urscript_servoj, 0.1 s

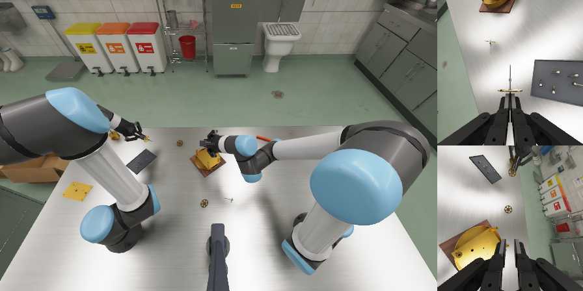R joints 35 12 132 193 81 -60, 423 48 190, 53 57 -63, 79 -5 61, 14. L joints -32 9 122 118 60 22, 547 431 100, 11 -52 -85, -82 43 -37, 1. Camera -86 -1 856, 60 -1 -80, -2 -100 0
servoj([0.6154, 0.2054, 2.2959, 3.3742, 1.4094, -1.0471]) # right
rq_move(212) # right
servoj([-0.5672, 0.1634, 2.1261, 2.0677, 1.0544, 0.3800]) # left
rq_move(251) # left

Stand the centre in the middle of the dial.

servoj([0.6116, 0.1810, 2.4065, 3.6004, 1.3903, -0.8149]) # right
servoj([-0.4997, 0.1593, 2.1388, 2.0410, 0.9720, 0.3853]) # left
rq_move(255) # left
